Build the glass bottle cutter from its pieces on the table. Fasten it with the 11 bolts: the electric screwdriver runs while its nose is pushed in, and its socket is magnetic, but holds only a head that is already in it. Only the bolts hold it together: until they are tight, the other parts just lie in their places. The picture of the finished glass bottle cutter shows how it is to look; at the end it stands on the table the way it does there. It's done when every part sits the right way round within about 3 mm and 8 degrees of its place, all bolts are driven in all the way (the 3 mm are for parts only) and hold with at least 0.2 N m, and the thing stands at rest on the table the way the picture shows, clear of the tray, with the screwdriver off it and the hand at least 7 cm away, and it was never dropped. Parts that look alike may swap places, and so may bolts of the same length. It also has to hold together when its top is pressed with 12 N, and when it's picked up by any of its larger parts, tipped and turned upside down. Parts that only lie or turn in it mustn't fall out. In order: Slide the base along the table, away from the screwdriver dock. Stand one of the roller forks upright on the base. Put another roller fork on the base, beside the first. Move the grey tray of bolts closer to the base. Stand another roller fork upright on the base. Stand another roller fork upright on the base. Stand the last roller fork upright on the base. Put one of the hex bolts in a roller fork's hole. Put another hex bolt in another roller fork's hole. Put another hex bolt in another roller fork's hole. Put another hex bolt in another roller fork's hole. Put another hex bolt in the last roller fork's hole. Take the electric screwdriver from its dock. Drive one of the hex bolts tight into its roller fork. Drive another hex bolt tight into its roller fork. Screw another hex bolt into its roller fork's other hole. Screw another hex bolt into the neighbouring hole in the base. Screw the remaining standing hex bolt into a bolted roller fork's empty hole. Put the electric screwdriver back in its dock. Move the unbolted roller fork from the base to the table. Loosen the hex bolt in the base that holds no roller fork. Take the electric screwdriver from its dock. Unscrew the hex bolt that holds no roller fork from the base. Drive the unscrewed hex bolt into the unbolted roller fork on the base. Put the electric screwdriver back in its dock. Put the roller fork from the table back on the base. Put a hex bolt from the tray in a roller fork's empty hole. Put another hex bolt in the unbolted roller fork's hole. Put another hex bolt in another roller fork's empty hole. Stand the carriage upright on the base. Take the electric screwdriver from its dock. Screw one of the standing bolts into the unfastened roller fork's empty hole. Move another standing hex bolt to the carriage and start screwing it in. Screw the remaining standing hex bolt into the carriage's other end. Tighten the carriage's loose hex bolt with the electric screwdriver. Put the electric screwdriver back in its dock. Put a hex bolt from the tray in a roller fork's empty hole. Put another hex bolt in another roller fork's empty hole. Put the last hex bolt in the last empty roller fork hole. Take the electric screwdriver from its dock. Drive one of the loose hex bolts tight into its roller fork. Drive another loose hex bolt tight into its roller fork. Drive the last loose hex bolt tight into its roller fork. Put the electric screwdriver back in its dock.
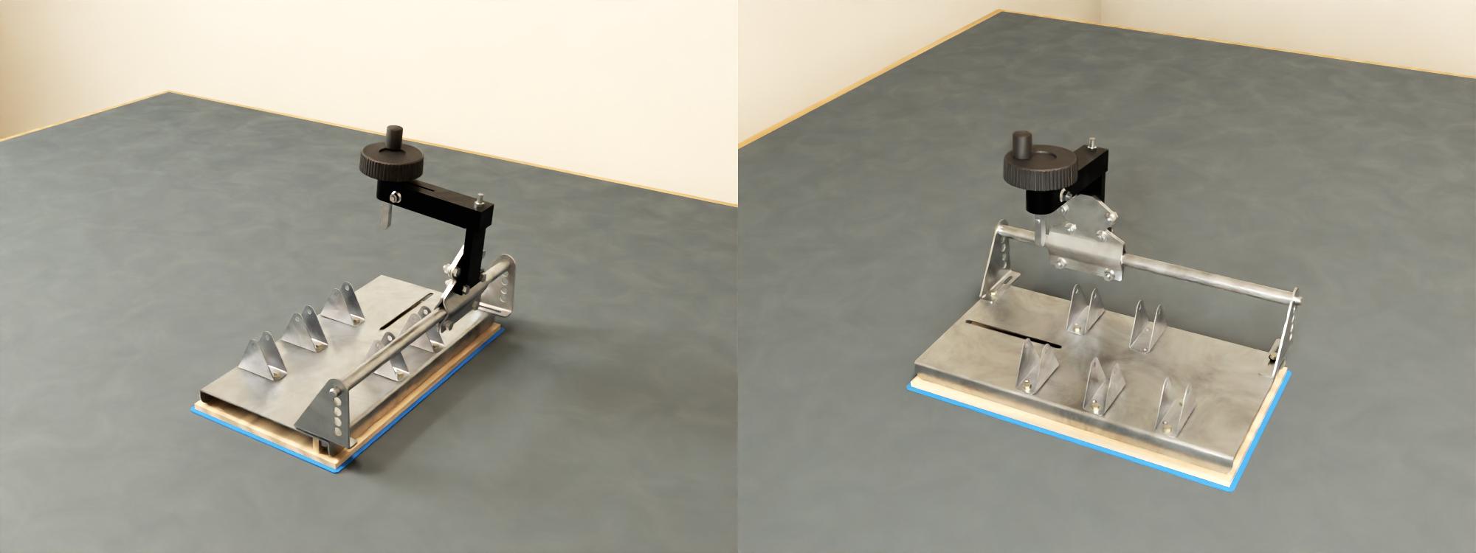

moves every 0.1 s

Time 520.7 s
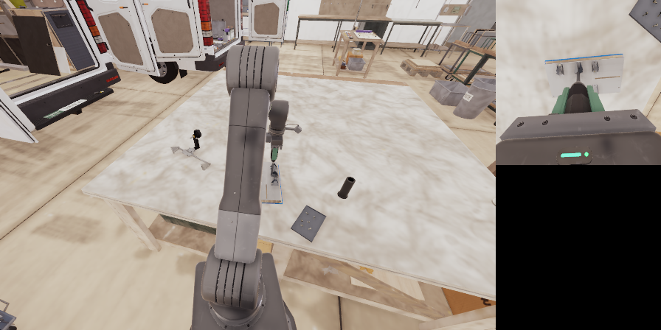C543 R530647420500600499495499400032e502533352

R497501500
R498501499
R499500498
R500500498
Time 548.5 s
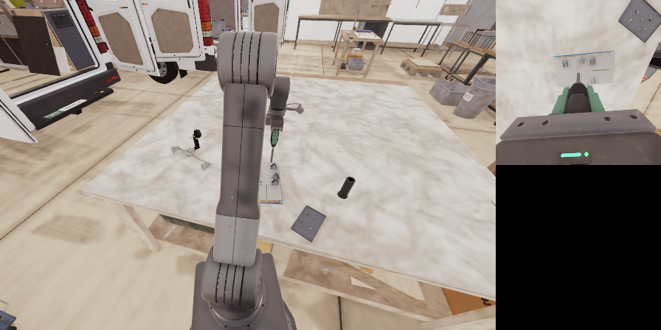C543 R527625420500600500495500400032e499527342

R478508473
R481518474
R483526478
R486529482
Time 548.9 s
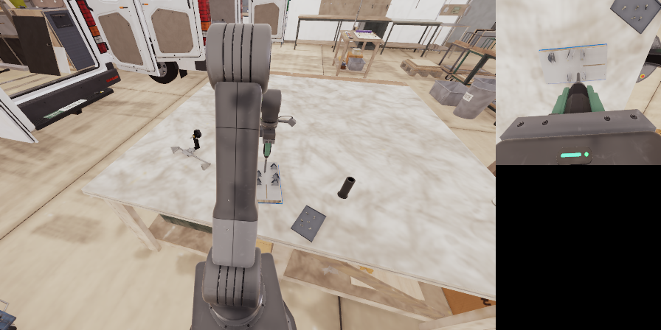C543 R519634410500600500495500400032e496523337

R488527486
R490522489
R494514493
R497508497
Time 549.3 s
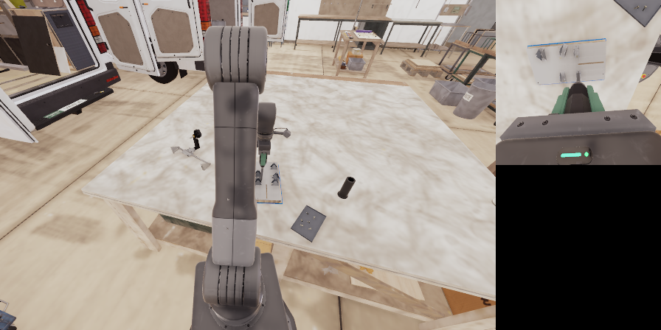C543 R516643407500600500495500400032e495524339

hold
hold
R500498499
hold
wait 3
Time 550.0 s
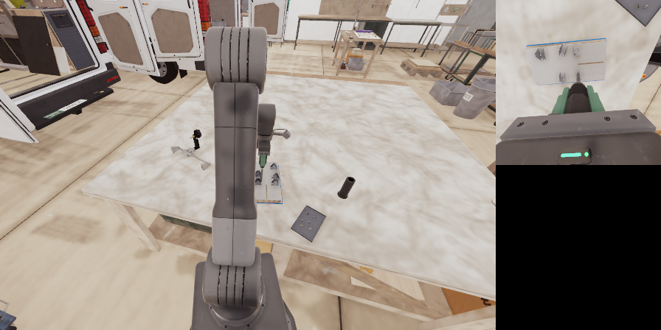C543 R516644407500600500495500400032e495525340

hold
hold
hold
hold
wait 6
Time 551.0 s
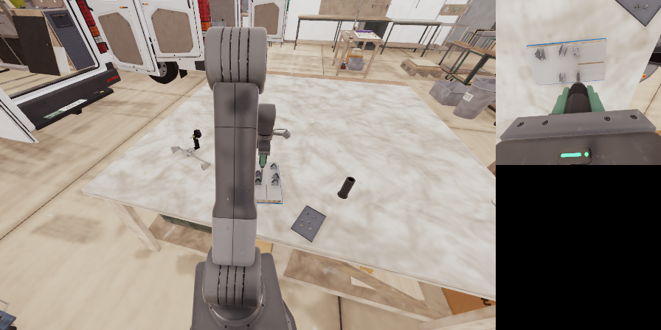C543 R516644407500600500495500400032e495525340

hold
hold
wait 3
R500501499
R501504500
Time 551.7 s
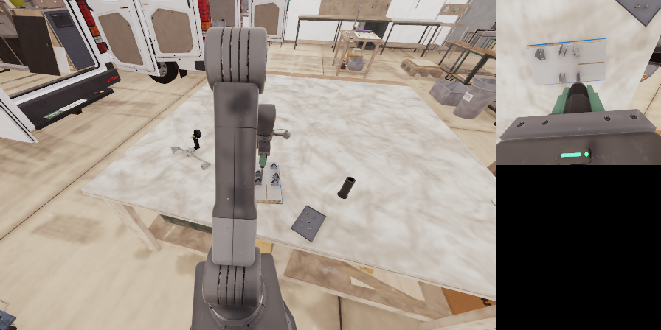C543 R516645407500600500495500400032e495525340

R501506500
R501505499
R501503498
R500501499
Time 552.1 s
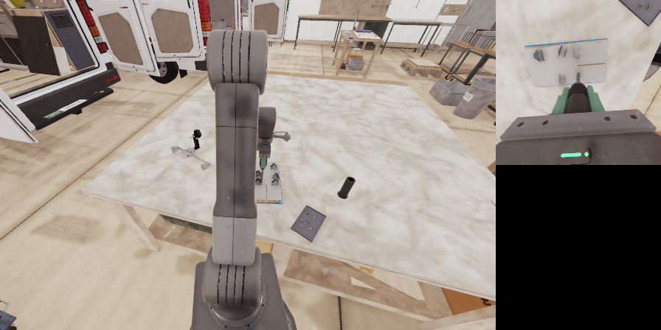C543 R516647407500600500495500400032e495526341

R499500500
R498499500
R498498499
R499498498
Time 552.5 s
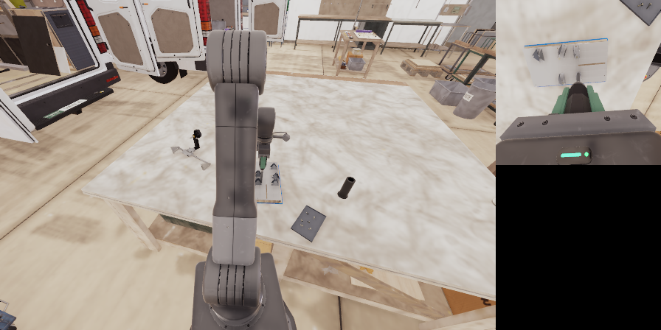C543 R516647407501600500495500400032e495526342

R501499498
R502499498
hold
R501498500
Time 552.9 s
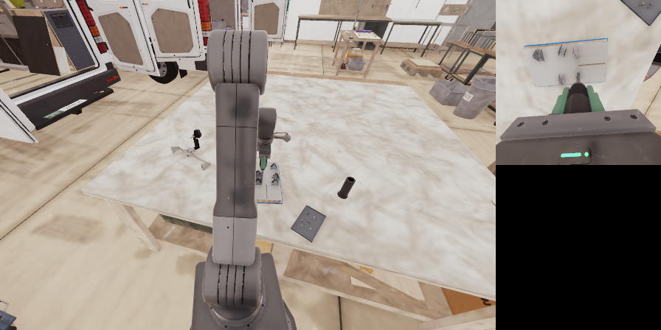C543 R516648407500600500495500400032e495526342

R499498501
R498498501
R497499500
R497499499
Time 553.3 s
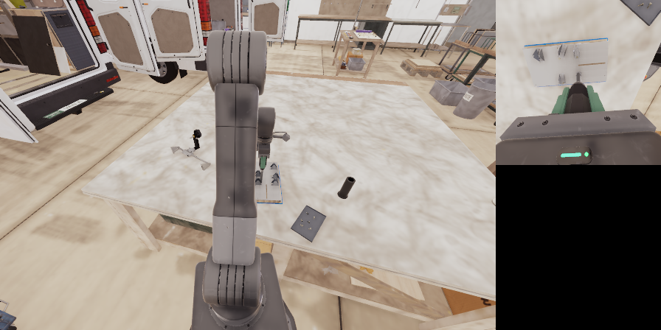C543 R516648407501600499495499400032e495526342

R499500498
hold
hold
hold
